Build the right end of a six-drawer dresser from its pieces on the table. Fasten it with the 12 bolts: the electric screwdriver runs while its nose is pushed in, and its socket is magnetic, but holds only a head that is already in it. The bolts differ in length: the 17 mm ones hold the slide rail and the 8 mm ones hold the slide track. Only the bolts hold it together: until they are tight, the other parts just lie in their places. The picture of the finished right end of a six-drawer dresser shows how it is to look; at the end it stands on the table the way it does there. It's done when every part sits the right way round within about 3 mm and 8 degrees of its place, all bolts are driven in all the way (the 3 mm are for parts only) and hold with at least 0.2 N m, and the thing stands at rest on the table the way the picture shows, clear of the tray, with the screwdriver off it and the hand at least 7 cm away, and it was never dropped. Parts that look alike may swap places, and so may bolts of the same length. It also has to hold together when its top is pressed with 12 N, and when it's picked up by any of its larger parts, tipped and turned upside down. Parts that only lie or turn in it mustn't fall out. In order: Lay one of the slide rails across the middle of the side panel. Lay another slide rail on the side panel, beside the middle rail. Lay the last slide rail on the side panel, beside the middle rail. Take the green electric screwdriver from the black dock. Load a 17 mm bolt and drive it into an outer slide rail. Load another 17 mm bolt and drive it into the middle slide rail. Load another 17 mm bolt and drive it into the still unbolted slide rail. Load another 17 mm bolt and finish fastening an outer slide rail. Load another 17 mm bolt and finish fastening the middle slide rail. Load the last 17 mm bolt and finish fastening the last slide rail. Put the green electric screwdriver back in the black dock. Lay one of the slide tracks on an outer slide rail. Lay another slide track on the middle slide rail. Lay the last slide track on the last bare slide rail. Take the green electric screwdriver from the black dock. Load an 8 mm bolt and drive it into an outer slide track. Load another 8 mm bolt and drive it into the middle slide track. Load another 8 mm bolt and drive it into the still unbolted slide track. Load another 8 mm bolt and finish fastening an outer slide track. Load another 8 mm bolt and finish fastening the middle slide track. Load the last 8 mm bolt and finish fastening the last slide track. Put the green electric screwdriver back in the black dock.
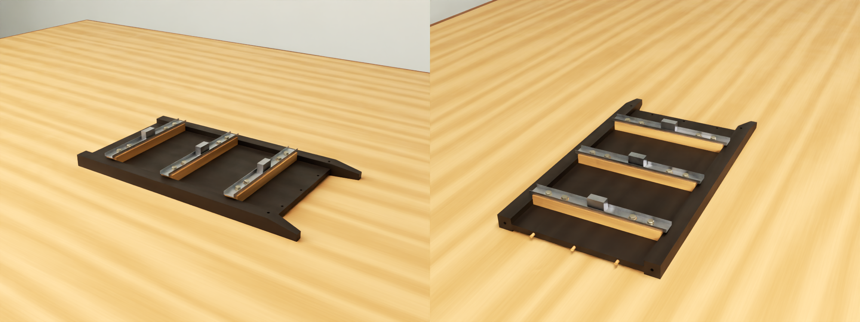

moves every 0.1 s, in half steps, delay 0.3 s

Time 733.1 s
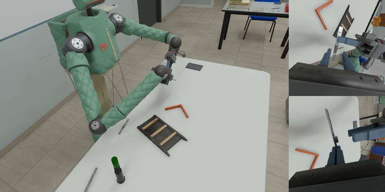C541 R531697520534571562533430563003e410713435 L526688530466570437467429438036e542690683

hold
hold
hold
hold
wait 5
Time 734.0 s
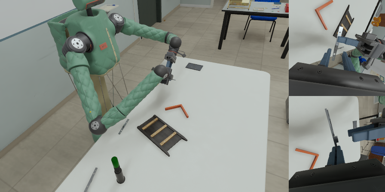C541 R531697520534571562533430563003e411713436 L526688530466570437467429438036e542690683

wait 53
L497498500
L494504495503500498500
L492512489505500496500
L489520481508502494500
L486522478508502494500
L487520480
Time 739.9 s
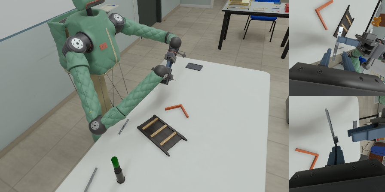C541 R531697520534571562533430563003e411713436 L525688530467571438467429437036e542690683

L491516484
L493510490502500499500
L494506495
L496502498
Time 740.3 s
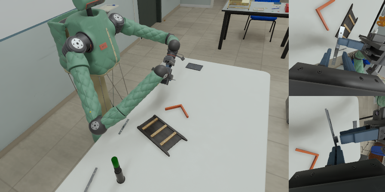C541 R531697519534571562533430563003e411713436 L523693525468575442464434434036e543691677

L497500500499500498464
hold
hold
hold
